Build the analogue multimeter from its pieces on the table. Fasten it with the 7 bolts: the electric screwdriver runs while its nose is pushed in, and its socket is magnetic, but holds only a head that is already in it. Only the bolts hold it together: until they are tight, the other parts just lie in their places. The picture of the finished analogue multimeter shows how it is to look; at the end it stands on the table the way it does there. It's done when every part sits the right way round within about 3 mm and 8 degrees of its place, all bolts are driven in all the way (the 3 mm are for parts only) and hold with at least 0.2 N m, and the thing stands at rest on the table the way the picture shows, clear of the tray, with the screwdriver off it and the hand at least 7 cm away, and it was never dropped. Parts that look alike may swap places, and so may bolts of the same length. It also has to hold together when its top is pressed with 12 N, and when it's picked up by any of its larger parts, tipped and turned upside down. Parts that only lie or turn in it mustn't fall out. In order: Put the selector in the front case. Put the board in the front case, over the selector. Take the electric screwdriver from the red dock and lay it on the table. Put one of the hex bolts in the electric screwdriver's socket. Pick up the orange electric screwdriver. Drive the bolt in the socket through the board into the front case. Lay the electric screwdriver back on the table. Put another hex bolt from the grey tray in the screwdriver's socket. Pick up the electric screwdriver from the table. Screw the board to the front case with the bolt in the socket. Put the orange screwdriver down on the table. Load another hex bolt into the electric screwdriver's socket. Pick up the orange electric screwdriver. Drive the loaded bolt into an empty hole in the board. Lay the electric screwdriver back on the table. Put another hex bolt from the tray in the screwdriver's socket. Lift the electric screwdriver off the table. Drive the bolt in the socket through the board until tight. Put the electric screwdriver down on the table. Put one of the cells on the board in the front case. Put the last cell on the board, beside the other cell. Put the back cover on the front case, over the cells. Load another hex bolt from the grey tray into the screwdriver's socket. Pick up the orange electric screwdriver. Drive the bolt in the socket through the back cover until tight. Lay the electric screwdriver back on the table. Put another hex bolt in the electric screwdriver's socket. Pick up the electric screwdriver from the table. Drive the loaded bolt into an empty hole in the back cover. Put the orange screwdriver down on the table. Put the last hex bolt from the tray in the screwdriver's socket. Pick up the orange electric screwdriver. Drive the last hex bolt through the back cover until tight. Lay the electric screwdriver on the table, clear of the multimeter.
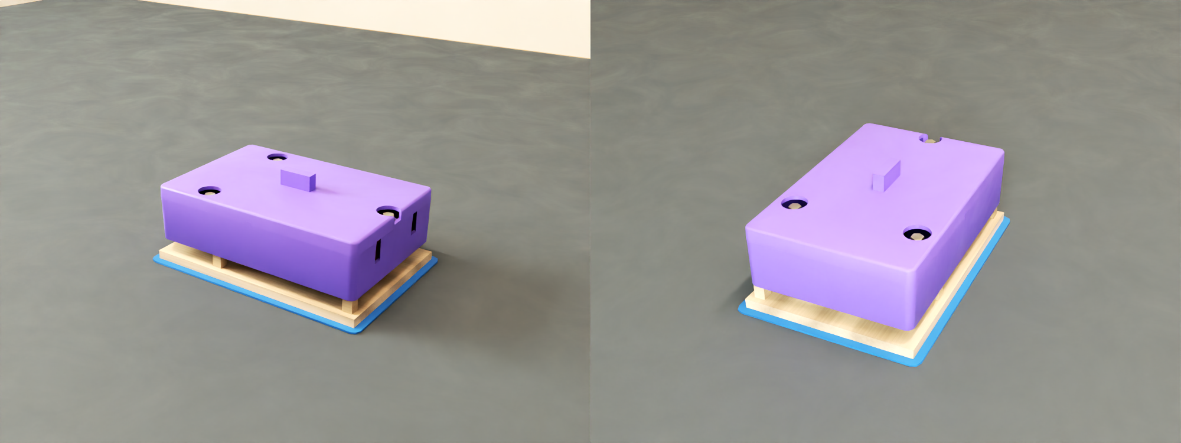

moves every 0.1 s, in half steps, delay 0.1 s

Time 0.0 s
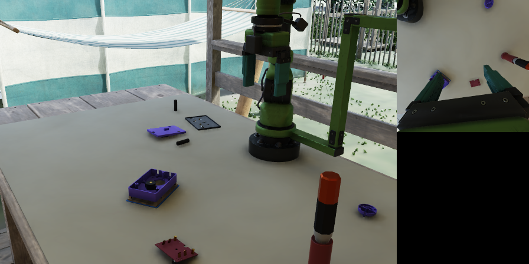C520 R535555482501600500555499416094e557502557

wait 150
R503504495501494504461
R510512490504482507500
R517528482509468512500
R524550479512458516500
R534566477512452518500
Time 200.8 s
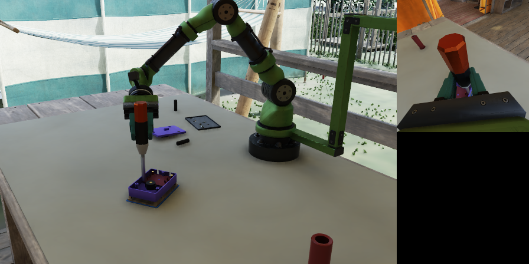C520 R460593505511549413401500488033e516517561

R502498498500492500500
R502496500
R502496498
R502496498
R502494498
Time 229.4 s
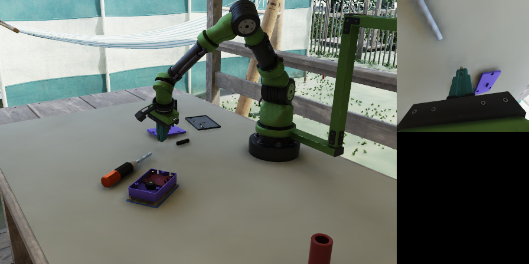C520 R466624575490592538424468557002e528521532

R482524455507496513500
R491516477504498507500
hold
hold
hold
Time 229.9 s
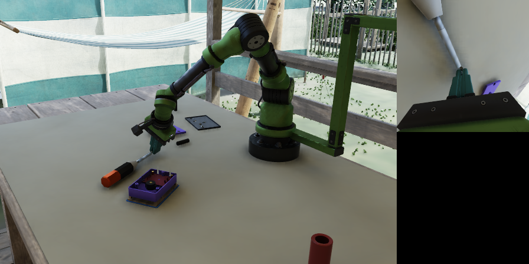C520 R462628564479588543427457552002e531528522

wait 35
R500500498
R500498492
R499496488502498500500
R498498490
R499498494500500500500
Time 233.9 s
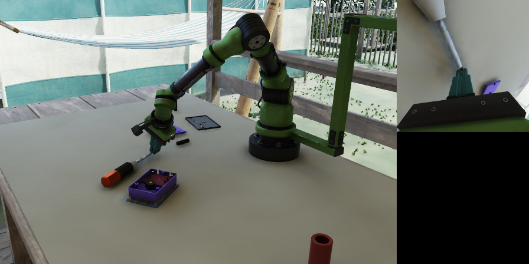C520 R462628563479588543426457552002e532528522

hold
R497500496500500500500
R497500496502500500500
R497500496505500497500
R500500498505500497500
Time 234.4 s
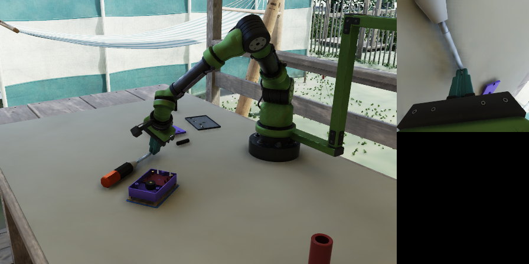C520 R462628562480587545426457551002e532529521

R500500498505498497500
R500500498505500497500
R500500498505500497500
R500502498505500497500
R500500498509500496500
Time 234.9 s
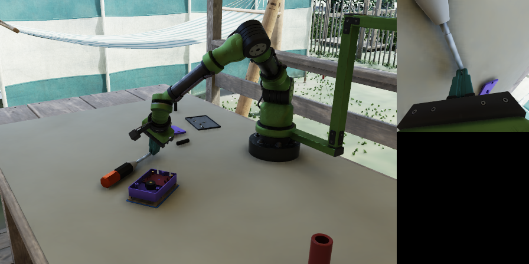C520 R462628562483585550424456549002e532532518

R500498498515500493500
R500496498518500490500
R500494498520500490500
R500496498517498492500
hold
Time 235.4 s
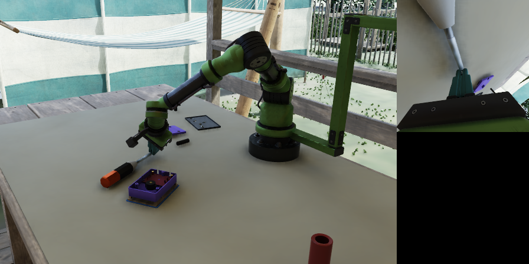C520 R462627561489577562421455542002e532540512

R500498500502500500500
hold
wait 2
R500500500498500498507
R500500500493500487500
R498498500489500476500
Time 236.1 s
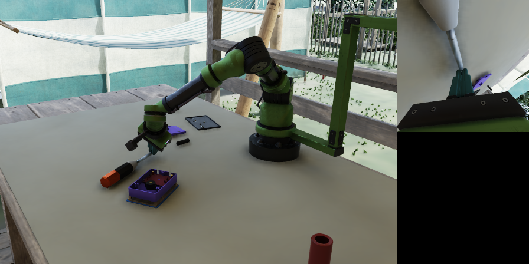C520 R462627561490577564420456541002e531540512

R498498500486500470500
R498500498483500469500
R498498498483500469500
R498498498483500469500
R498498498483500469500
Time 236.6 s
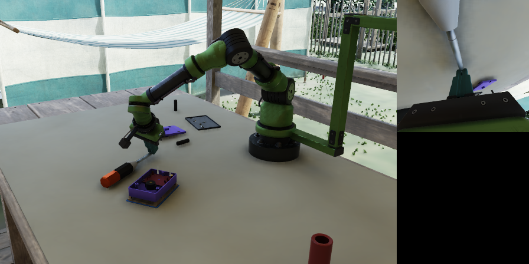C520 R462627561512584553412484545001e520537522

R498500498483500469500
R498502498483500469500
R496502499483500469500
R496500499483500469500
R498500500483500469500
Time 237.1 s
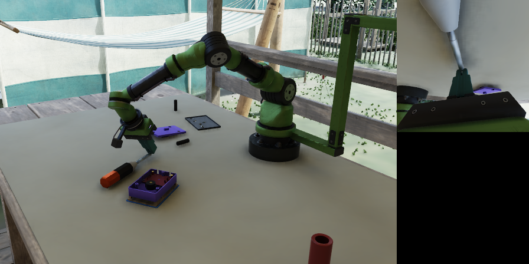C520 R461627561537584540412517545002e508541531

R498500500483500469500
R498500500483500467500
R500502498485500466500
R500502498485500468500
R500500498483500469500
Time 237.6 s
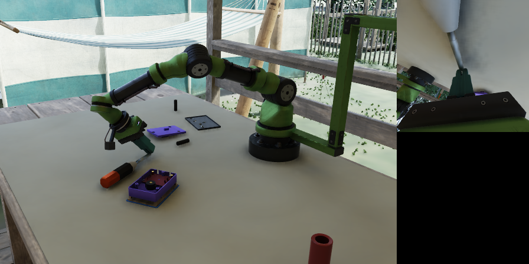C520 R460627561561574528422549539002e496551541

R498500498483502469500
R497500496490502480500
hold
hold
R502500498500500500490
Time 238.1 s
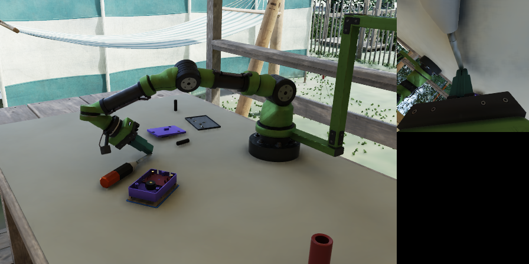C520 R460627561575563520434568533000e489562550

hold
R500500500
hold
hold
hold
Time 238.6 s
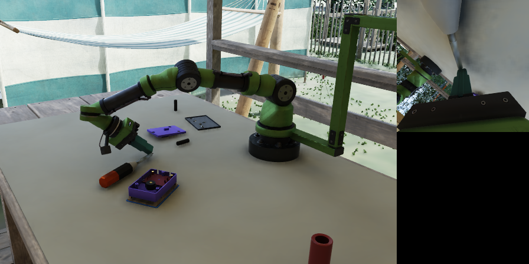C520 R460627560575563520434568533000e489562549

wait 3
R500500500503500505500
R500498500507500515514
R500500498510500520510
R498500498510500520518
R498500500507500513500
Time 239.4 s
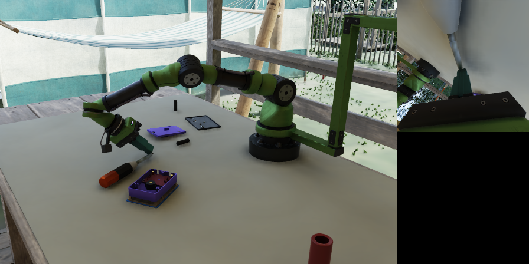C520 R460627560569568523429560536000e492557546

hold
R500500500500500502500
hold
hold
hold
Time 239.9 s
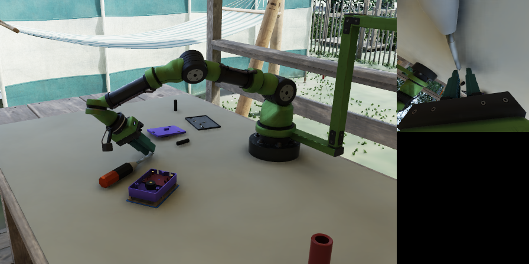C520 R460627560565572526425554538018e494554543

hold
hold
hold
hold
hold
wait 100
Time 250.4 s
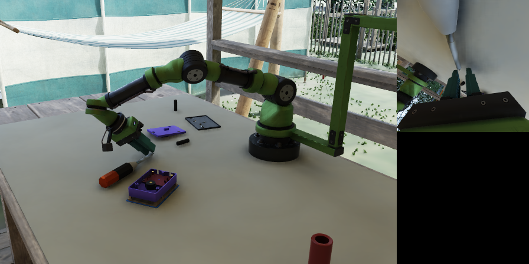C520 R460627560565572526425554538018e494554543

hold
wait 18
R495492497
R486480493
R483472487502500502500
R483468479505500505532
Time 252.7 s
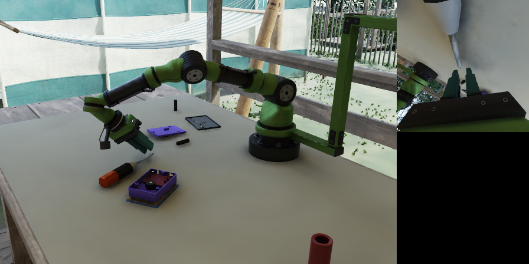C520 R458624559565572526425554538018e493555544

R476472462512500516500
R465478442518502529500
R462488426522502536500
R462496418520504539500
R466504415516504539500
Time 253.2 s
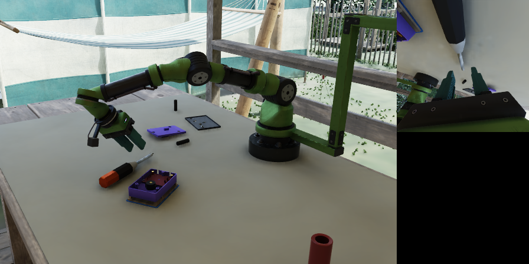C520 R450619545548580536416530545047e497554537

R468506415514504538500
R477510427509504531500
R483510448505504523500
R490508471503502514500
hold
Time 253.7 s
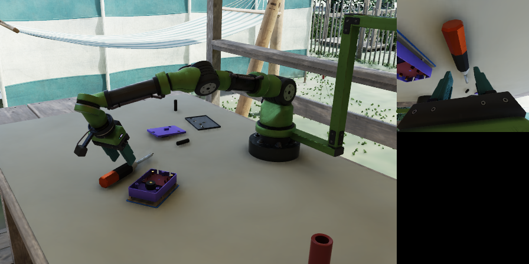C520 R443620527526586543414501550050e501559528

hold
hold
hold
hold
hold
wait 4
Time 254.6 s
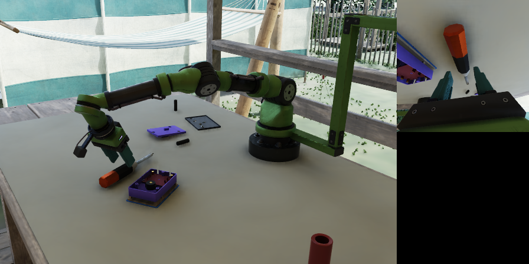C520 R443621526526587543414501550050e501559527

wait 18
R500502500
R500514502
R501528504
R501532504
R503532504
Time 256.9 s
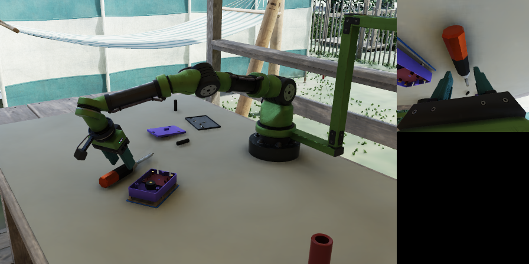C520 R443624527526587543414501550050e501560527

R502528502
R500522500
R498512500
hold
hold
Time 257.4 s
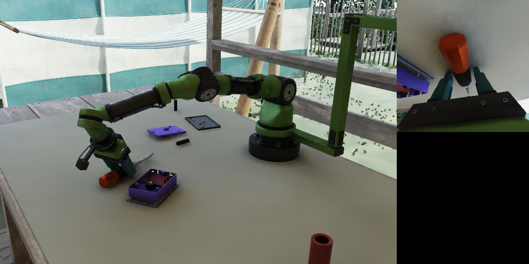C520 R443630527526586543414501550050e501563527

R500500500500500500460
R500500500500500500460
R500500500500500500460
hold
R500500500500500500465
hold
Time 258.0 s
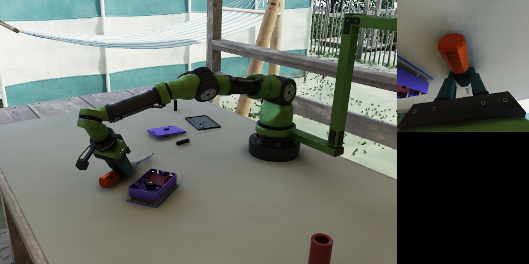C520 R443630527526587543414501550033e501563527

hold
hold
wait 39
R500498500
R502480500496498501500
R506456501490496502500
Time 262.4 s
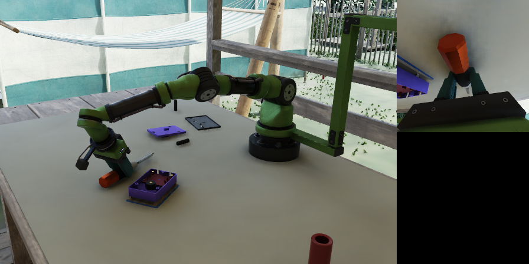C520 R444630527526587543414501550033e501563527

R512434498478492503500
R520428496466488503500
R531422493454484504500
R545416489445480501500
R552412483442478498500
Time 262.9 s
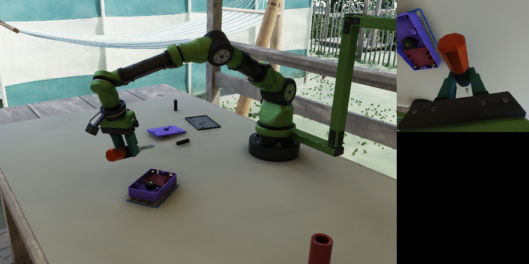C520 R449612526519597517408512539033e510539530

R557410478442478496500
R560414467442478496500
R565416458442480498500
R565420450441482500500
R564424446437484503500
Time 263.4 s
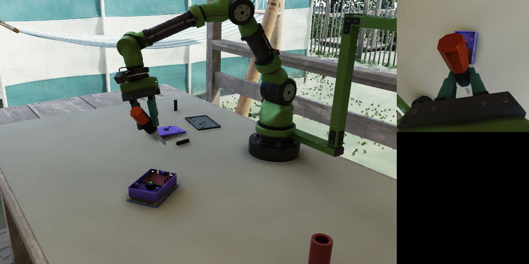C520 R465590518521592468404526509033e525515547

R561442440434490508500
R557460439435494514500
R542486446441496519500
R522506461449500521500
R509522476461500518500
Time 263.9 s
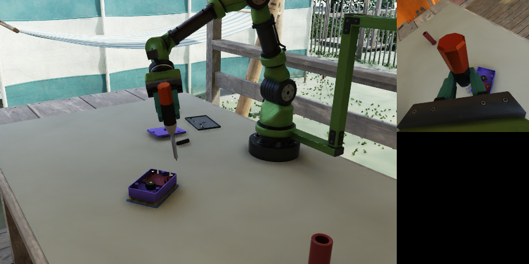C520 R479580503515563424401511490033e537506559

R501528487472498514500
R497522496483498508500
hold
hold
R500498500
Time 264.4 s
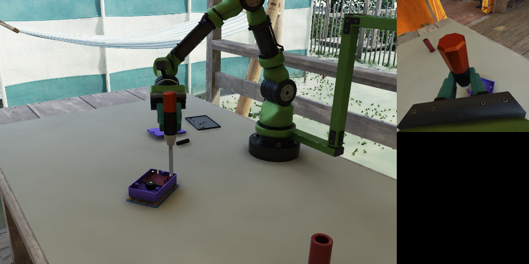C520 R480585501510550414401500488033e533507559

hold
hold
hold
hold
hold
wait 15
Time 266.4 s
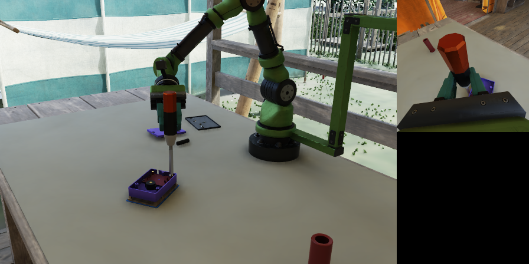C520 R480585501510550414401500488033e533507559

hold
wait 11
R498498500
R494500499
R490500500
R490500500
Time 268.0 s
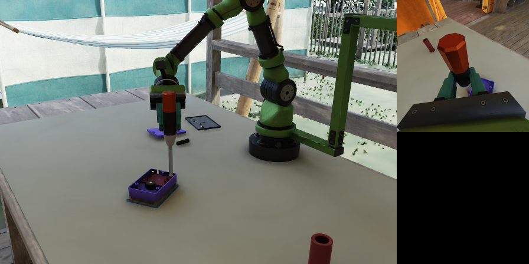C520 R479585501510550414401500488033e533507559

R492500500
R496502499
R498506500
R500508500
R500510500
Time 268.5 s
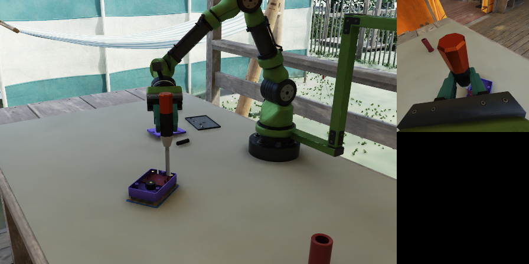C520 R477586501510550414401500488033e531508558

R500510500
R500510500
R500506500
hold
hold
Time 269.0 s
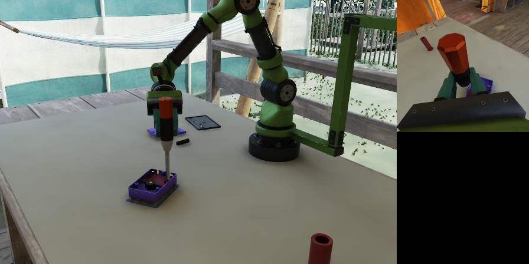C520 R477589501510550414401500488033e530509558

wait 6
R500500500
R500506500
R500512500
R500512502
R501510504
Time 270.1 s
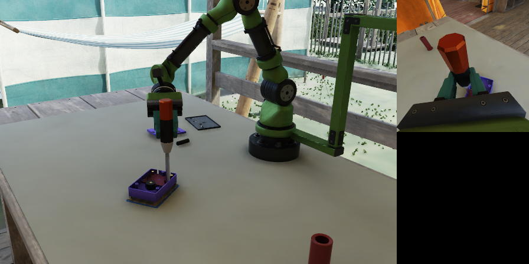C520 R477590500510549414401500489033e529510557

R498504502
hold
R502502500
hold
R502502502
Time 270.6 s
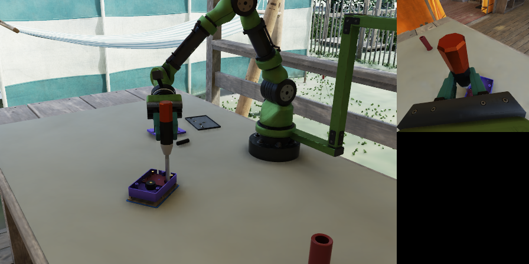C520 R477591500510549413401500489033e528510557

R503500504
R503500505
hold
R501502506
hold
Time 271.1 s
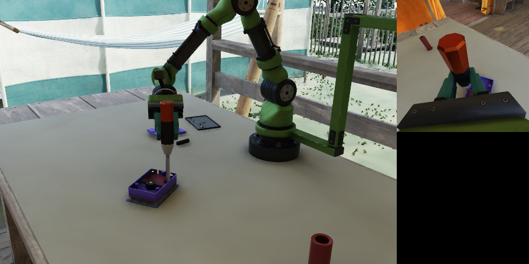C520 R477591501510548413401499489033e528510557

R499502504
R496502503
hold
R498502500
hold
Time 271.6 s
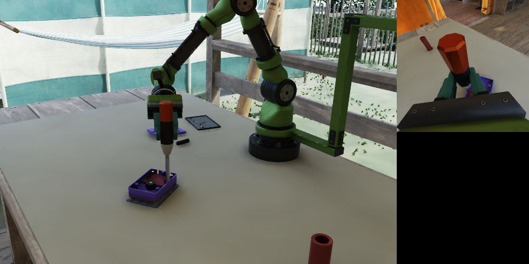C520 R477591501510548413401500488033e528510557

R502502500
hold
R504502501
R505502503
R505502503
